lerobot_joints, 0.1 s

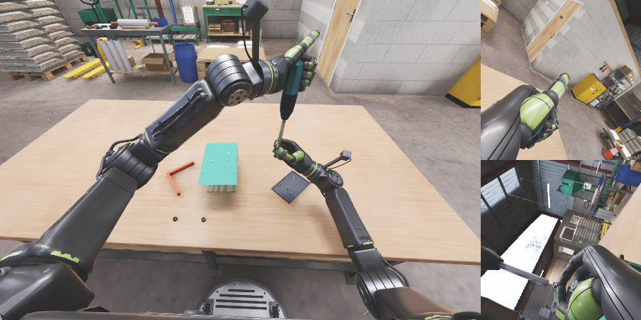R joints 18 20 -12 87 132 -54 13, 493 -94 1014, -25 85 46, 96 27 2, 0, tips 18 39 106, 19 51 108, 7 44 67, -10 42 60, -22 41 54. L joints 73 11 -51 103 44 -50 113, 491 -171 1235, -7 -99 -13, -100 7 2, 0, tips 65 -96 80, 22 -35 67, 5 -34 71, -11 -34 72, -28 -40 76. Torso joints 399. Base. Head 2 47. Camera 103 1 1368, 68 2 -73, 3 -100 0
{"right_j1.pos": 17.5, "right_j2.pos": 20.1, "right_j3.pos": -11.7, "right_j4.pos": 87.0, "right_j5.pos": 132.4, "right_j6.pos": -54.5, "right_j7.pos": 13.5, "right_grip.pos": 0, "right_thumb_x.pos": 17.9, "right_thumb_y.pos": 38.9, "right_thumb_z.pos": 106.1, "right_index_x.pos": 19.2, "right_index_y.pos": 51.2, "right_index_z.pos": 107.8, "right_middle_x.pos": 6.6, "right_middle_y.pos": 44.2, "right_middle_z.pos": 66.7, "right_ring_x.pos": -9.6, "right_ring_y.pos": 41.8, "right_ring_z.pos": 59.7, "right_little_x.pos": -21.7, "right_little_y.pos": 40.9, "right_little_z.pos": 53.8, "left_j1.pos": 72.6, "left_j2.pos": 10.7, "left_j3.pos": -51.4, "left_j4.pos": 102.6, "left_j5.pos": 44.2, "left_j6.pos": -49.6, "left_j7.pos": 112.9, "left_grip.pos": 0, "left_thumb_x.pos": 64.7, "left_thumb_y.pos": -95.7, "left_thumb_z.pos": 79.6, "left_index_x.pos": 22.3, "left_index_y.pos": -35.5, "left_index_z.pos": 66.7, "left_middle_x.pos": 5.1, "left_middle_y.pos": -34.3, "left_middle_z.pos": 70.5, "left_ring_x.pos": -11.2, "left_ring_y.pos": -34.4, "left_ring_z.pos": 72.3, "left_little_x.pos": -27.9, "left_little_y.pos": -40.2, "left_little_z.pos": 76.4, "t1.pos": 399.0, "forward.pos": 0.0, "left.pos": 0.0, "turn_left.pos": 0.0, "pan.pos": 1.9, "tilt.pos": 46.9}

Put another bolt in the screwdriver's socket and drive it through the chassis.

{"right_j1.pos": 17.5, "right_j2.pos": 20.1, "right_j3.pos": -11.7, "right_j4.pos": 87.0, "right_j5.pos": 132.4, "right_j6.pos": -54.5, "right_j7.pos": 13.5, "right_grip.pos": 0, "right_thumb_x.pos": 17.9, "right_thumb_y.pos": 41.0, "right_thumb_z.pos": 104.6, "right_index_x.pos": 19.6, "right_index_y.pos": 48.8, "right_index_z.pos": 106.4, "right_middle_x.pos": 6.6, "right_middle_y.pos": 44.2, "right_middle_z.pos": 66.9, "right_ring_x.pos": -9.6, "right_ring_y.pos": 41.8, "right_ring_z.pos": 59.9, "right_little_x.pos": -21.5, "right_little_y.pos": 40.9, "right_little_z.pos": 53.8, "left_j1.pos": 72.8, "left_j2.pos": 11.0, "left_j3.pos": -51.4, "left_j4.pos": 102.9, "left_j5.pos": 44.6, "left_j6.pos": -49.9, "left_j7.pos": 112.6, "left_grip.pos": 0, "left_thumb_x.pos": 64.6, "left_thumb_y.pos": -95.8, "left_thumb_z.pos": 79.5, "left_index_x.pos": 21.8, "left_index_y.pos": -37.9, "left_index_z.pos": 62.4, "left_middle_x.pos": 5.0, "left_middle_y.pos": -36.6, "left_middle_z.pos": 64.2, "left_ring_x.pos": -11.1, "left_ring_y.pos": -36.3, "left_ring_z.pos": 68.3, "left_little_x.pos": -27.9, "left_little_y.pos": -39.7, "left_little_z.pos": 74.0, "t1.pos": 399.0, "forward.pos": 0.0, "left.pos": 0.1, "turn_left.pos": 0.0, "pan.pos": 2.0, "tilt.pos": 46.9}
